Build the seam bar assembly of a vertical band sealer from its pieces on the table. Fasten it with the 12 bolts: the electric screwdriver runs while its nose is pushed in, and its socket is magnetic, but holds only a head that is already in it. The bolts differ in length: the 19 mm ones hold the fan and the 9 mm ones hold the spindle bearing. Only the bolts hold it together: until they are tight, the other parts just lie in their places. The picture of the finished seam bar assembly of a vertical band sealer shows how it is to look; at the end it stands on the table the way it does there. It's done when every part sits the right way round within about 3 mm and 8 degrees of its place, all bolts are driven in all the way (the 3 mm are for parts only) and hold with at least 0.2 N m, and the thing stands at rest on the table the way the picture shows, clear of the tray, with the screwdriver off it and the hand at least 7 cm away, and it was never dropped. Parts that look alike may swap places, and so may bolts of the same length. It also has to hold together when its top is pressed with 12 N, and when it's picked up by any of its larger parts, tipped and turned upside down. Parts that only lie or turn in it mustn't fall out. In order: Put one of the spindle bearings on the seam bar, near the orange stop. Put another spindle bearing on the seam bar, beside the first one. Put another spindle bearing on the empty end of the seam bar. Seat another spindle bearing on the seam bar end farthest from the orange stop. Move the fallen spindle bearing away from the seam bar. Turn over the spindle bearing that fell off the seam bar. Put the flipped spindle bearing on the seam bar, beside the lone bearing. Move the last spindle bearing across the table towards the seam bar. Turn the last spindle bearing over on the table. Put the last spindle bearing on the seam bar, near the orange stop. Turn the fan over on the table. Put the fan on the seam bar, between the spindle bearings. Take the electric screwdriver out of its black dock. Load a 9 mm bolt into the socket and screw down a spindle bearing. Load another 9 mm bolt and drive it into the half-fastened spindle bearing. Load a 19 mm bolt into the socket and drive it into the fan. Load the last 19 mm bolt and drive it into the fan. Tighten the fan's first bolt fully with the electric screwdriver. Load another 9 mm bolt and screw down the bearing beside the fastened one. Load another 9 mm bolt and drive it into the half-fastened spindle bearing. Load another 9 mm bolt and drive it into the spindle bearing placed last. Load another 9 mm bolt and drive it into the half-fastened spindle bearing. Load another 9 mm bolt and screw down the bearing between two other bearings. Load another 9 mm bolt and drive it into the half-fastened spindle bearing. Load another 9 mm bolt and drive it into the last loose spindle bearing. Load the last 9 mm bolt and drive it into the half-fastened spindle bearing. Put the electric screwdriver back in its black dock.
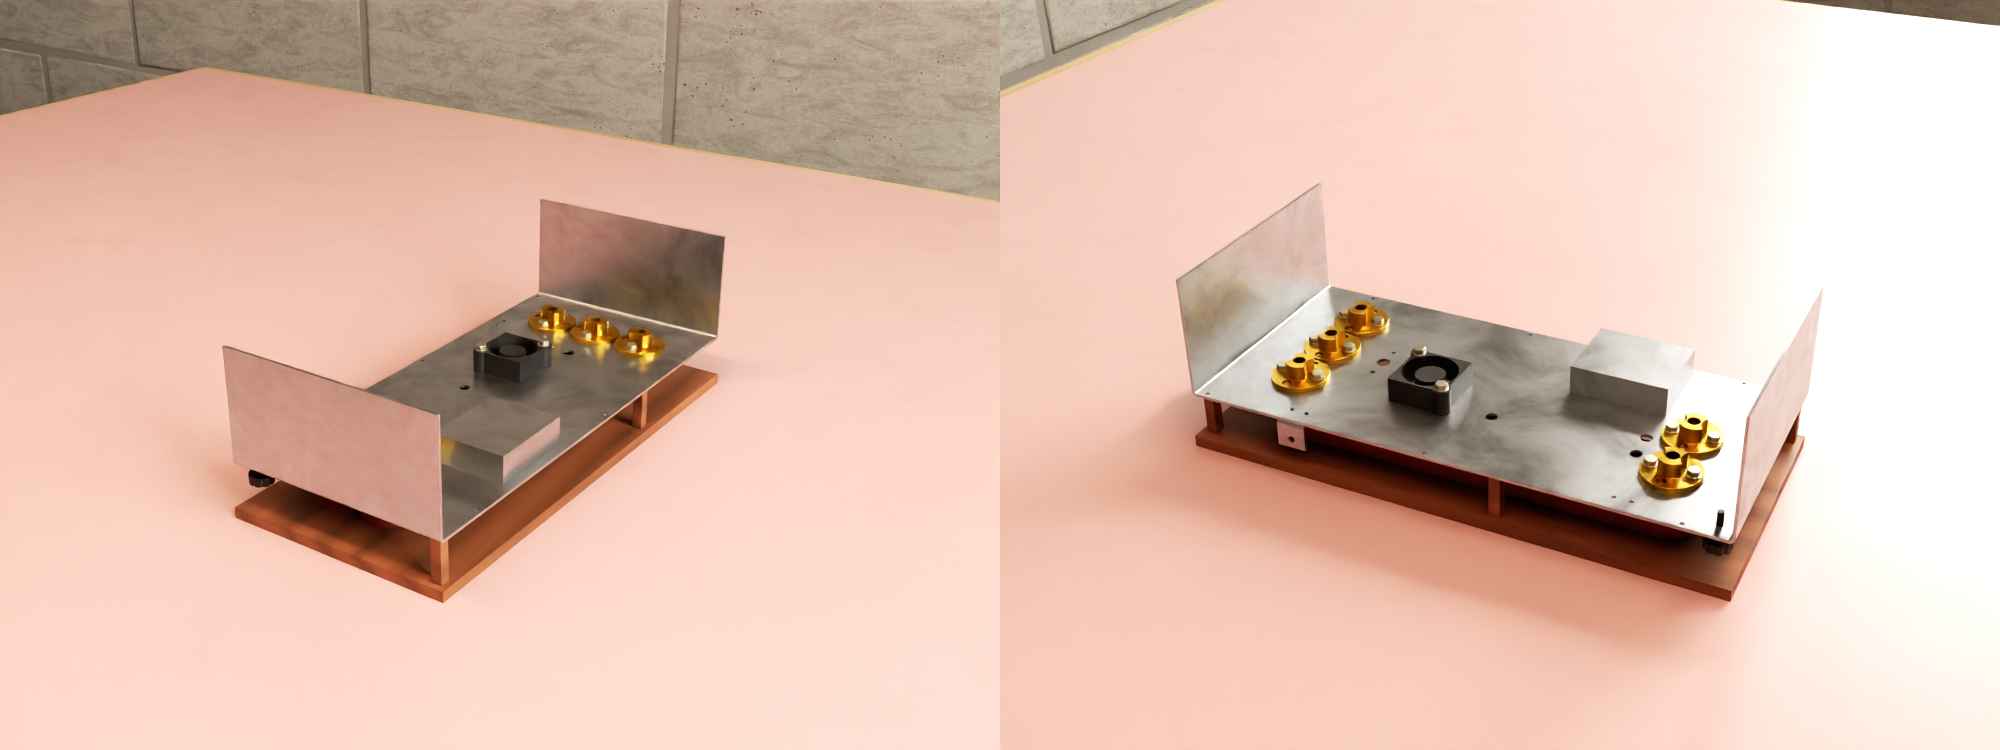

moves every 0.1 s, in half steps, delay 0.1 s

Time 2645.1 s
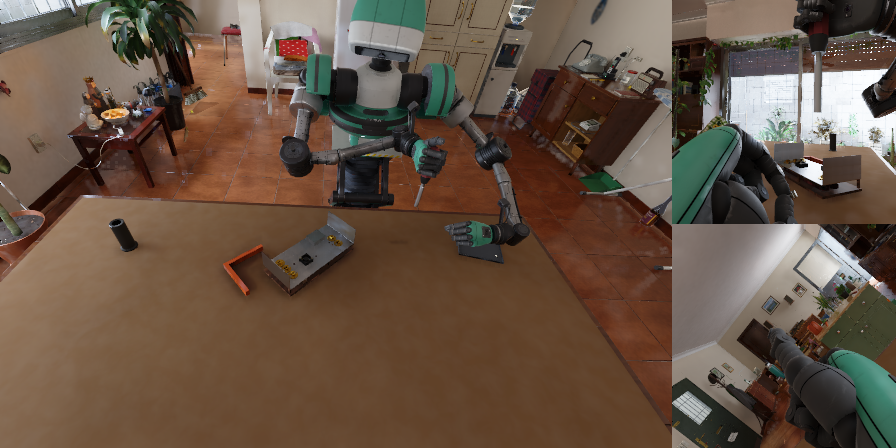C542 R589598420584491446445486417000t565595580i521536568m505532557r489529552l473535566e483629462 L602664426416544531554564555000t517461606i519449608m507457570r490459562l479461557e657635501

L471492505525476524500e486542551
L471494505525478524500e480544552
L471494505526478522500e473544554
L470494506526478522500e470546557
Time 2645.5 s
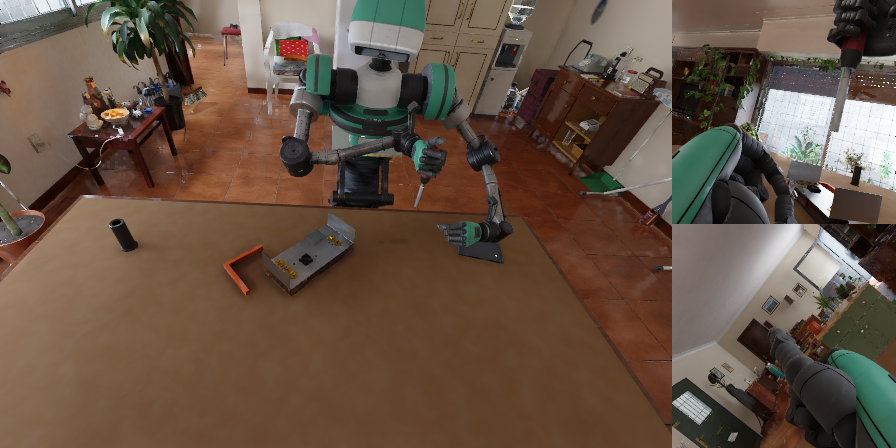C542 R589598420584491446445486417000t565595580i521536568m505532557r489529552l473535566e483629462 L596662426406525523534559573000t517461606i519449608m507457570r490459562l479461557e654643511

L470494506526476522500e463546559
L468494505526476522500e459544559
L468492505526478522500e451542559
L467494507526478522500e444540559
